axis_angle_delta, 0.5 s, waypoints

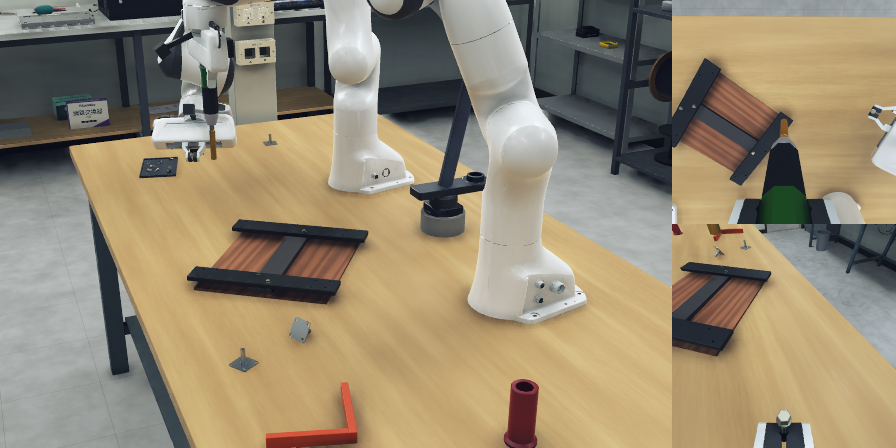R 481 -356 131, 30 77 -55, 93 -37 -1, 3. L 480 -153 361, 3 0 -100, 0 -100 0, 30. Camera 908 1616 789, -34 -86 -39, -93 38 -1

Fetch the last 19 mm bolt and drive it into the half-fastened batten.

right position: -0.2 12.3 1.7; rotation: 0.84 -0.18 0.51 26.1; gripper: 0.3
left position: 0.0 0.0 0.1; gripper: 0.0
